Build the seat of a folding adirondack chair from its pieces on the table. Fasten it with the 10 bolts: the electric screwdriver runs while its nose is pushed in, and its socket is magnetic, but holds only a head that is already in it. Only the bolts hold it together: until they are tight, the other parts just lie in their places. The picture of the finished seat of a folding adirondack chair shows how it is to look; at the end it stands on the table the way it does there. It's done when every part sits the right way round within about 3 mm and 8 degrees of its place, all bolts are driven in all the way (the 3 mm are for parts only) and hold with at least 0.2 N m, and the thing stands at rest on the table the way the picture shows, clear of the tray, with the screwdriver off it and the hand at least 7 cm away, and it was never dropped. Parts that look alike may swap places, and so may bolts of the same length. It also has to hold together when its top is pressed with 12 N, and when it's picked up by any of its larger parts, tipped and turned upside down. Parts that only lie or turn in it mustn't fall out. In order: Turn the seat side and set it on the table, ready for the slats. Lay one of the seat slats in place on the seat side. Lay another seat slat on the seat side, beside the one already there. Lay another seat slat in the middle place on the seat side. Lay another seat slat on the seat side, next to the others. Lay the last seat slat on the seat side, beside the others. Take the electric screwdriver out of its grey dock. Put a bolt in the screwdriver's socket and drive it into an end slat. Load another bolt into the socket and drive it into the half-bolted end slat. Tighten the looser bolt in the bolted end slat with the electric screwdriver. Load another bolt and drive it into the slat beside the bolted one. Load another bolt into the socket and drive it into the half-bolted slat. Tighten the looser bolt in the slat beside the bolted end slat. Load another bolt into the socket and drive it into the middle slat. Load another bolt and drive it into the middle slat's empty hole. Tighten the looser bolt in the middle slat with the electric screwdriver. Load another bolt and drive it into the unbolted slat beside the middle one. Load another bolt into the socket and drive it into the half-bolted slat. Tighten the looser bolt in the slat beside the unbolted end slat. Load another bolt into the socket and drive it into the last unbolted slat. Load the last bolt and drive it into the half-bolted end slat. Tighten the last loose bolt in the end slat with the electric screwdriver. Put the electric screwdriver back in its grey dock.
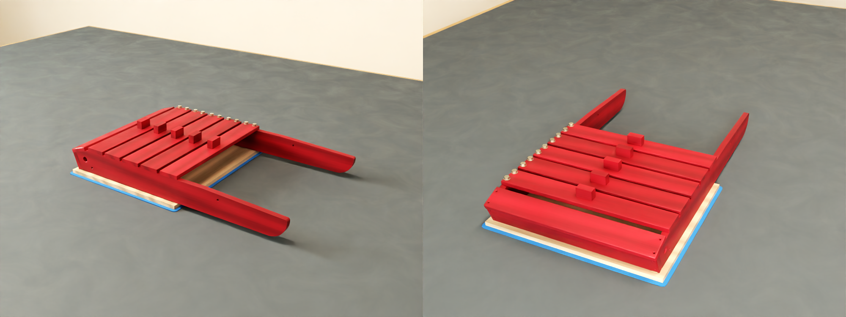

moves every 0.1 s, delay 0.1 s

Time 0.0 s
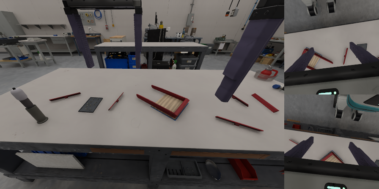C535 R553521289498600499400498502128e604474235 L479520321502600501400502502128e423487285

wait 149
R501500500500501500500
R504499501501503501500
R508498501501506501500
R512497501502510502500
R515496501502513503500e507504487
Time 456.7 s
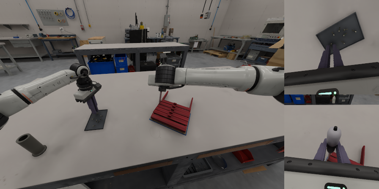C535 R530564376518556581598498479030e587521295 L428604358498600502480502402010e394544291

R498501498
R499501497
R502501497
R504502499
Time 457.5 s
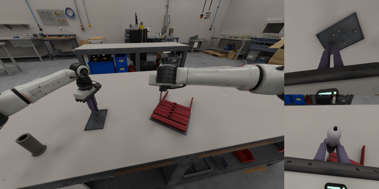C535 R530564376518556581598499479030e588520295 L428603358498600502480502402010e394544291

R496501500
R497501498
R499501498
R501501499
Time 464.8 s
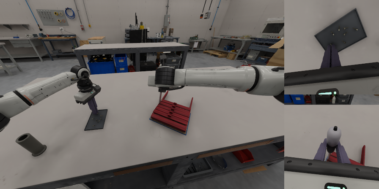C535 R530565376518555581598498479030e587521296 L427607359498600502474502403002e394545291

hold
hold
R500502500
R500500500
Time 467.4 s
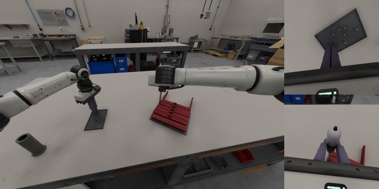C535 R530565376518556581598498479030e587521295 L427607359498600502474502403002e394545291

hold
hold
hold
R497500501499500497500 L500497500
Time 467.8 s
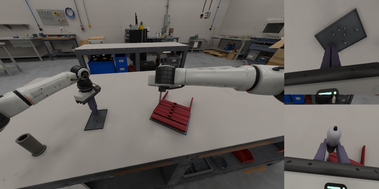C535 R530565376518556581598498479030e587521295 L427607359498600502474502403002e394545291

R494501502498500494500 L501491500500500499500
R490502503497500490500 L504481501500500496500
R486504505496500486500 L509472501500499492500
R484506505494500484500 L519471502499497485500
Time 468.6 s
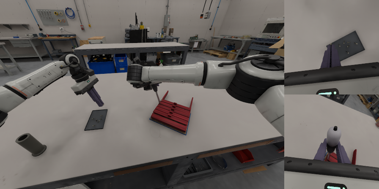C535 R518566380540555574590460481030e561519300 L442590360534594501482507402002e394543291

R495499502498500495500 L541496504497496473500
R496489501500500499500 L541497504496496473500
R495478500501500502500 L540497503496496473500
R490469496503500507500 L540497503496497473500
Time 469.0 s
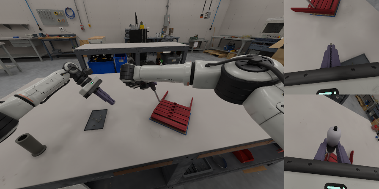C535 R515564380543554573587454482030e553520300 L459588362569572499491507401002e396551291

R483463491505500512500 L540497503496497473500
R473463485507500516500 L540497502495497474500
R465468480508500519500 L540496502495498475500
R463479478507500519500 L537496502496499479500
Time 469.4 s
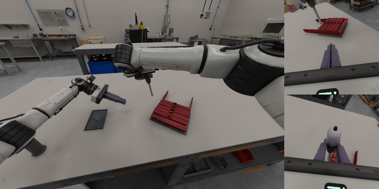C535 R506549375531555577595475480030e555513298 L477587364592539498497502400002e402563291

R467488479505500517500e497494498 L532497501497499485500
R476499485503500511500 L524498501498499491500
R485506491502500506500 L516499500
R493508496 L510500500500499499500
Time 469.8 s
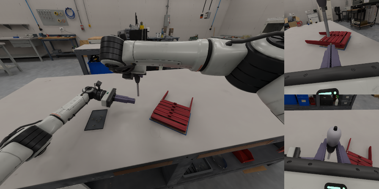C535 R494546367520556581598497478030e554511297 L489586364598520498498499400002e411571292

R498505499 L506500499
L502500499
R500500500 L500500500
hold
hold
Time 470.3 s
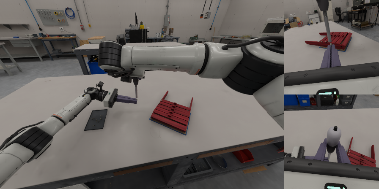C535 R493548367519555581598498479030e554512298 L491586364598519499499499400002e411572292

hold
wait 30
R501501499
R501504498
R501505498
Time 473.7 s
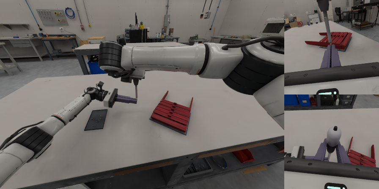C535 R493549366519555581598498479030e554512298 L491586364598519499499499400002e411572292

R501505498
R500504499
hold
hold
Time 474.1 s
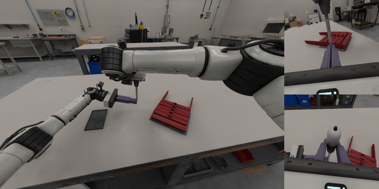C535 R494551366519555581598498478030e554513298 L491586364598520499499499400002e411572292

R500501499
hold
R501501499
R501501500
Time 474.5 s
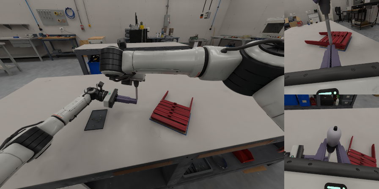C535 R494551366519555581598498478030e554513298 L491586364598520499499499400002e411572292

hold
R501501501
R500501501
R499501501
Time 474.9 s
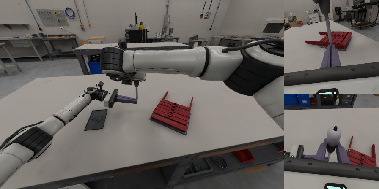C535 R494551366519555581598499479030e555513298 L491586364598520499499499400002e411572292

R498502500
hold
R499501498
R500501498
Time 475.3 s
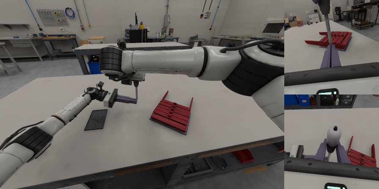C535 R493551366519555581598498478030e554513298 L491586364598520499499499400002e411572292

R501501498
R502502500
R502502501
R501502502
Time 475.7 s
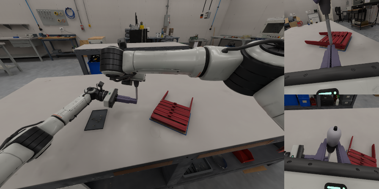C535 R494551366518555581598499479030e555513298 L491586364598520499499499400002e411572292

R500501502
R499501502
hold
hold
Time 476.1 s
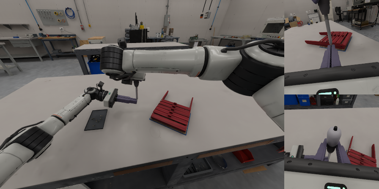C535 R494551366519556581598498478030e554513298 L491586364598520499499499400002e411572292

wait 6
R500501500
R500501499
R500501498
R500501498
R501501498
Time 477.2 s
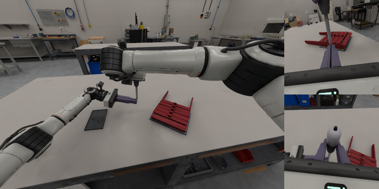C535 R494551366519555581598498478030e554513298 L491586364598520499499499400002e411572292

hold
hold
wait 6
R500499499
R500497500
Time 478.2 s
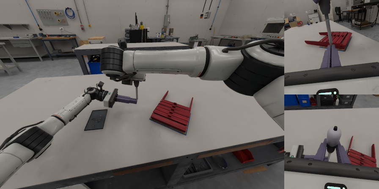C535 R494550366519555581598499478030e555513298 L491586364598520499499499400002e411572292

hold
R499499501
R499502500
R499504500
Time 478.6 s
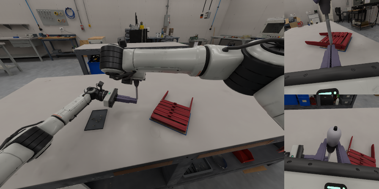C535 R494550366519556581598498479030e555513298 L491585364598519499499499400002e411572292

hold
hold
hold
R500501501
hold
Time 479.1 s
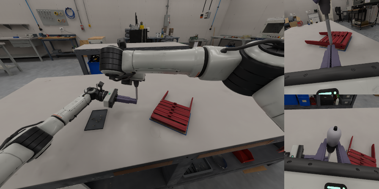C535 R494551366519555581598498478030e554513298 L491586364598520499499499400002e411572292

R501501500
hold
R501502499
R500502498
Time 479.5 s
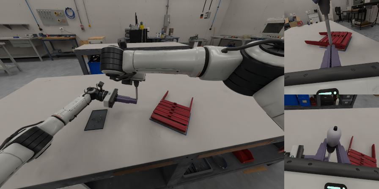C535 R494551366519555581598499479030e555513298 L491586364598520499499499400002e411572292

hold
R499501499
R498501500
hold
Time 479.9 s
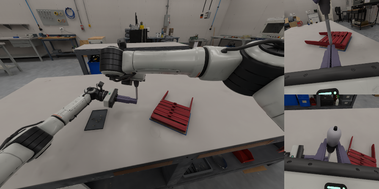C535 R494551366519555581598498478030e554513298 L491586364598520499499499400002e411572292

R500502501
R502502501
R503502501
R502501500
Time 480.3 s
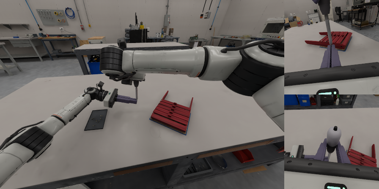C535 R494551366519555581598499479030e554513298 L491586364598520499499499400002e411572292

R502501498
R500501498
R499502498 L499499500500500499500
hold
